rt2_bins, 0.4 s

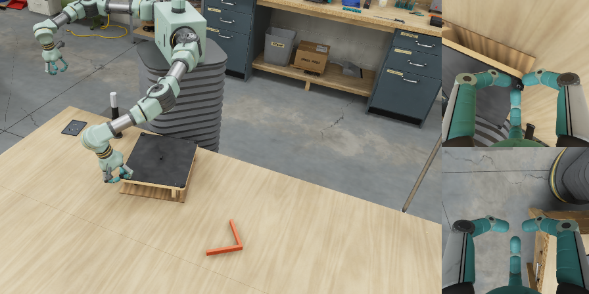R 586 -293 126, -14 -14 -98, -25 96 -10, 24, tips 0 -20 133, 18 10 133, -17 10 132. L 429 563 79, -37 -4 -93, 89 26 -37, 19, tips 0 20 132, 14 -8 132, -14 -8 131. Base. Camera 601 1749 1162, -35 -71 -61, -92 39 8

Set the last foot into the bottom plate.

0 128 128 128 128 128 128 211 128 128 128 128 128 128 128 128 128 127 129 138 128 128 128 216 128 128 128 128 128 128 127 127 129 128 128 128
